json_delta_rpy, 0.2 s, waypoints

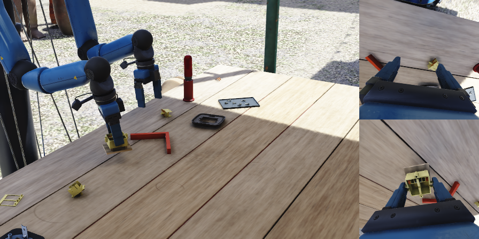R 588 -176 89, 11 13 -99, -80 61 0, 66. L 483 151 82, 9 0 -100, 0 100 0, 94. Base. Camera 1516 -1247 740, -50 77 -39, 84 54 -2

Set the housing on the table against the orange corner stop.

{"right": {"position": {"x": 3.8, "y": 17.9, "z": 4.7}, "rotation": {"roll": 0.0, "pitch": 0.0, "yaw": -12.0}, "grip": 0.59}, "left": {"position": {"x": -0.3, "y": 0.2, "z": 0.4}}, "base": {"forward": 0.0, "left": 0.1, "turn_left": 0.0}}
